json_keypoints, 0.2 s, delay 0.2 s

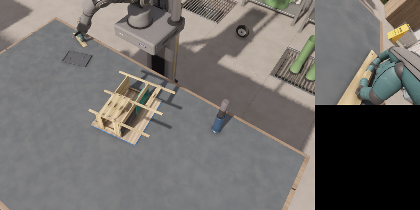R 261 -319 4, -1 -2 -100, -30 -95 2, 6, tips 15 27 90, 15 53 91, 5 38 53. Base. Camera 1042 854 1138, -48 -35 -81, -60 80 1
{"arm": {"points": [262.1, -316.0, 124.0, 265.3, -306.3, 3.8, 257.5, -330.9, 4.4], "thumb": [14.9, 26.9, 90.2], "index": [14.8, 52.7, 91.1], "middle": [5.2, 37.8, 52.8]}, "base": [0.0, 0.0, 0.000]}

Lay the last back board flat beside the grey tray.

{"arm": {"points": [262.8, -316.5, 121.5, 266.5, -304.8, 1.2, 257.5, -333.3, 1.9], "thumb": [14.7, 23.6, 90.9], "index": [14.7, 55.7, 91.0], "middle": [5.2, 37.5, 53.0]}}
